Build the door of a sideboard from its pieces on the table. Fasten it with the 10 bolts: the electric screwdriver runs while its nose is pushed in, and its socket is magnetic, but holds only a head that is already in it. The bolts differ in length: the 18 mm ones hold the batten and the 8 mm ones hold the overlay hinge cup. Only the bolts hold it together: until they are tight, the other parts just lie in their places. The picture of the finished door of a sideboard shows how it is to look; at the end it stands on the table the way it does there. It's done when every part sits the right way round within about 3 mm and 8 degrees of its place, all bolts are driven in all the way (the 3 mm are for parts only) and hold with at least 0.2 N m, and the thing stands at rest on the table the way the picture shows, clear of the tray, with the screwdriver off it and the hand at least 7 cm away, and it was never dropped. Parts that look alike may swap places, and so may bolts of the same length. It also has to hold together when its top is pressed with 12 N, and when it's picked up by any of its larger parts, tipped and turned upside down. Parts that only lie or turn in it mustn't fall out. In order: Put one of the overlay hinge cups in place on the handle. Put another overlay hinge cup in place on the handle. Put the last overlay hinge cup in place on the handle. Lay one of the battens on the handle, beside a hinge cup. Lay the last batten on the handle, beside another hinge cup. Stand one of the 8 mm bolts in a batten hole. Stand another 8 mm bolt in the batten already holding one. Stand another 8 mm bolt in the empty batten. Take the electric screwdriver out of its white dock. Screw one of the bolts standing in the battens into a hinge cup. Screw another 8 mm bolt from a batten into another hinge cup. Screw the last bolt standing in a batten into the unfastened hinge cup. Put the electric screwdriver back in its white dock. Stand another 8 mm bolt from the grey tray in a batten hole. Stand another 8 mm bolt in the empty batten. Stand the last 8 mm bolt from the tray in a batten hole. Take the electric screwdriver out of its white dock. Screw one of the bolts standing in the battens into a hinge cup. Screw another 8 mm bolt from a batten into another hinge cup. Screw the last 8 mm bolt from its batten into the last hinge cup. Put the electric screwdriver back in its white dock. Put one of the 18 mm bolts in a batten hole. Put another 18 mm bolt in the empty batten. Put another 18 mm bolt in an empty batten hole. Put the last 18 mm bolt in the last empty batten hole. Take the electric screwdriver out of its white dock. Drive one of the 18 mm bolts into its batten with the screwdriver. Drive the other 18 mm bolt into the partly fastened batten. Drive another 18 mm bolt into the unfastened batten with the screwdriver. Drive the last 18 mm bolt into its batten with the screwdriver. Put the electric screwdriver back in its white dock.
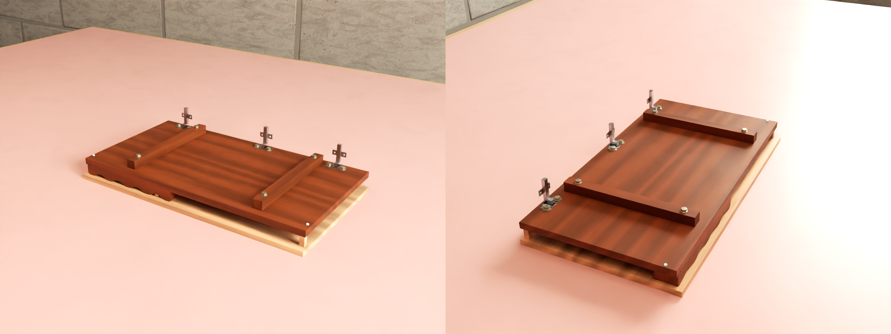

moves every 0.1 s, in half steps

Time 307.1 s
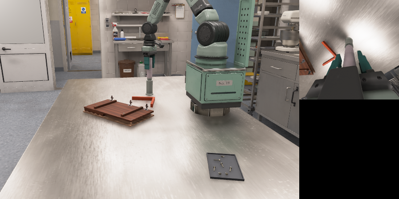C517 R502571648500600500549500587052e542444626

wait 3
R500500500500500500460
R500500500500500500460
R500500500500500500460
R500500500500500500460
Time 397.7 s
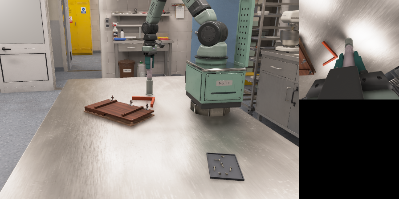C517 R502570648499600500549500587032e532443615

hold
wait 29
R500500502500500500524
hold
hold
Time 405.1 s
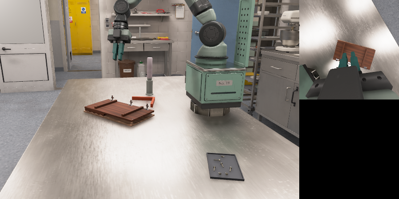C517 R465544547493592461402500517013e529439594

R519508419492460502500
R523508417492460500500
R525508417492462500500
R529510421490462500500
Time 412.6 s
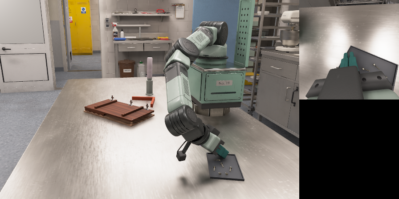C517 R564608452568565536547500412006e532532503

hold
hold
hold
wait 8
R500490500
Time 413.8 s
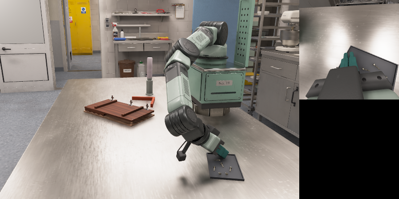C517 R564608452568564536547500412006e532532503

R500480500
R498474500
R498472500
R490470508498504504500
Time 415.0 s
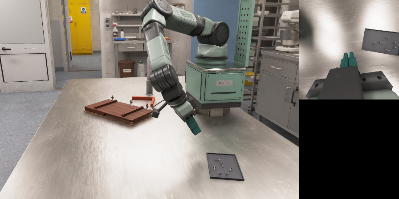C517 R542595471550586510519500402006e508494526

R434494558495524528500
R432496558497524530500
R430498557499526530500
R430498557501526528500
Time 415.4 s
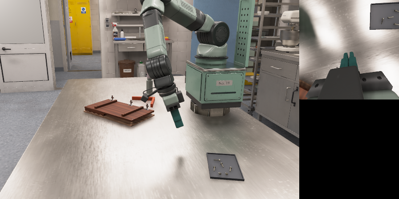C517 R528595483532595500501500400006e507479535

R432498558501524528500
R432500560503524528500
R432500562503524530500
R430502565505526530500
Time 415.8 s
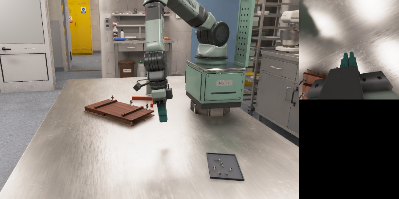C517 R513595495512599497483499401006e512468538

R432502564507526528500
R432502564509526528500
R432502564509524528500
R432502564511524528500
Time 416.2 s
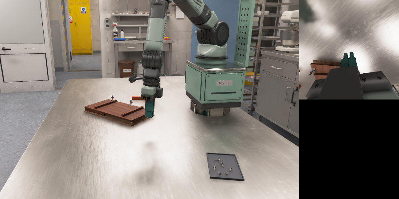C517 R499595509492600503466500406006e520462534

R432502564511524526500
R434502566513526526500
R436504566515524527500
R440506562515522525500
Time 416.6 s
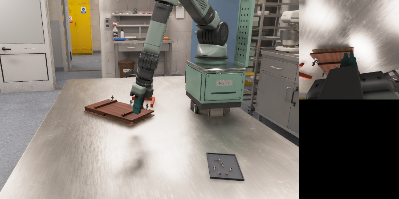C517 R486596522476596515450500414006e528463525

R446508554513520521500
R456512544511518516500
R467516533509514514500
R481516519
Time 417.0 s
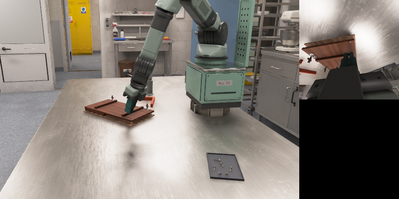C517 R477599530468591524440500420006e531470517

R494514508
hold
hold
hold
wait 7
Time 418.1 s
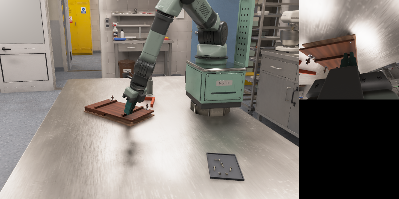C517 R477600531467591525440500420006e531472515

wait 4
R498500502
R494502504
R492502508500502500500
R492502508
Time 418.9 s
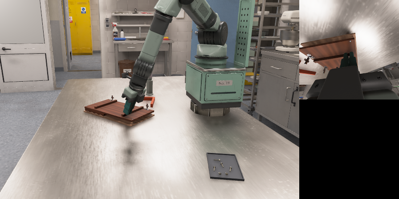C517 R476600532468591525439500421006e530473516

R492502506
hold
R498502502
R500502502
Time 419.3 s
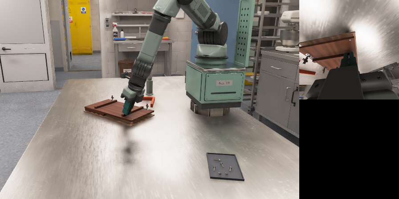C517 R475600533468591525439500421006e529473516

R500504502
hold
hold
R500502498
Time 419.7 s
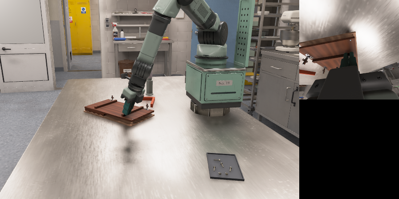C517 R475601533468591525439500421006e529473516

hold
R500504500
hold
hold
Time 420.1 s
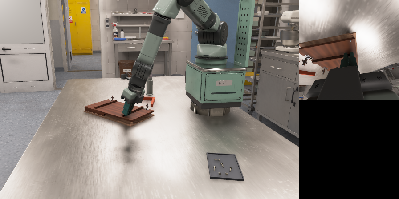C517 R475602533468591525439500421006e529474516

hold
hold
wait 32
R500500500500500500506
hold
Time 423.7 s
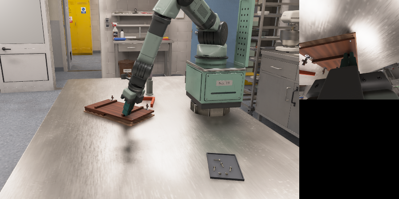C517 R475602533468591525439500421006e529474516

hold
hold
R500494500
R500484500
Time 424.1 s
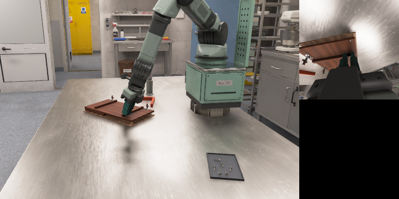C517 R475601533467591525439500421012e529474516

R500474500
R500472500
R506474492500498498500
R519476479498496496500
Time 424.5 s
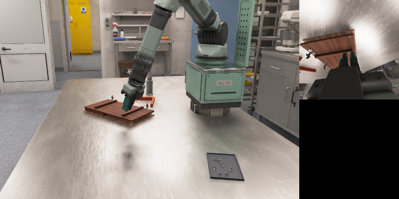C517 R476595531468592524440500420012e530469519

R534478457494492494500
R546484438492488490500
R557490422491484486500
R563494414489482484500e503478518
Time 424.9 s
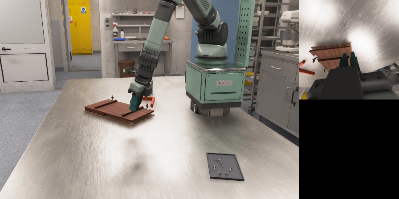C517 R486592518473595516447500415012e532462522

R567496414491482482503
R569496410491482482500
R567498414491482482500
R569498412491482482500
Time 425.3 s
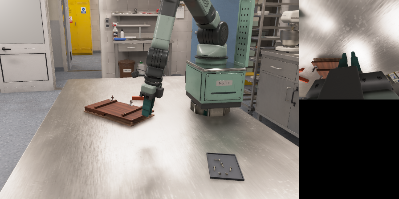C517 R500592500484598507459500409015e531460525

R569500412493482480500
R571500413493482480500
R569502414493482480500
R567502416493484482500e491524486
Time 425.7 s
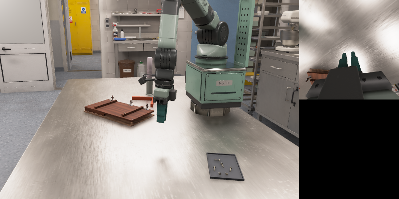C517 R514592483497600501471500404015e528463524

R567504414493482480500
R571504415495482480500
R567506418497482480500
R569506416497482480500
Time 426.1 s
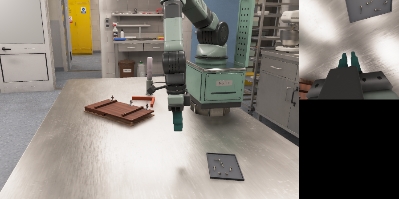C517 R528592465511599499484501401015e526471520

R567506418497484480500
R569506418497484482500
R571510419497482480500
R569514420497482480500
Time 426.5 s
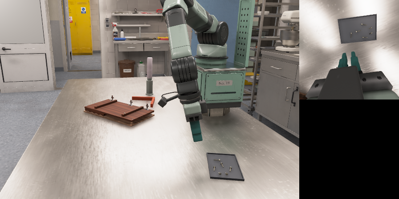C517 R542594449525597499496500400015e526483513

R569518420499482480500
R567520420501484482500
R561524424501484482500
R552528434499486484500
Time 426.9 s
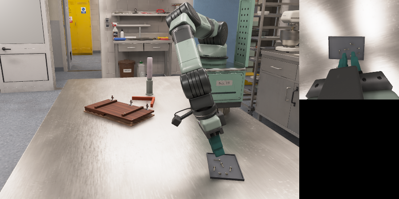C517 R555598433537593504508501400015e532501503

R544534450498490488500
R529538467500494492500
R517534481500496496500
R506524490
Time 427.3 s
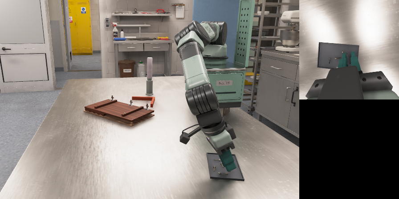C517 R561605427542591506513500401015e540517497

R500512496
hold
hold
hold
R500500500
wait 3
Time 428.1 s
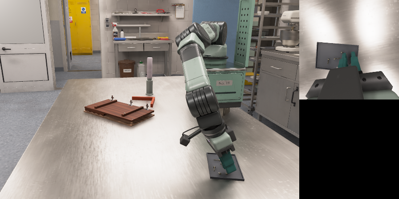C517 R561606426541591505513500401015e540518497

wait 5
R500502500
R500506500
R500508500
R500508498
R500508498
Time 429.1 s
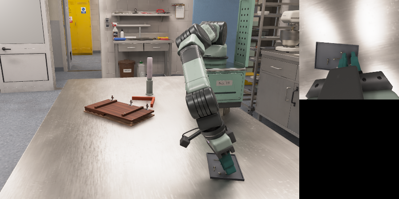C517 R561607426541591505513500401015e541520497

R502506500
R502504500
R500504500
hold
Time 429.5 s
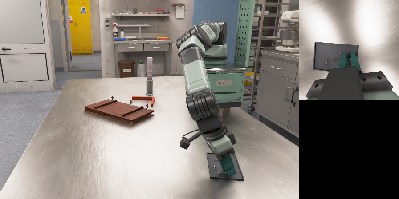C517 R561609426541591505513500401015e541521497

R500502500
R500502500
R500504500
R500500500
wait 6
R500500500500500500497
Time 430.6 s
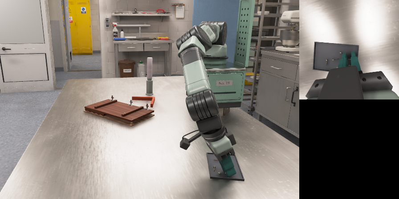C517 R561609426541591505513500401015e541521497

hold
R500500500500500498497
hold
R500500500500500500500
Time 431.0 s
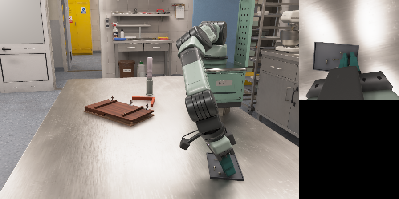C517 R561609426542591505513500401011e541521497

hold
hold
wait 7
R500494500
R500486500
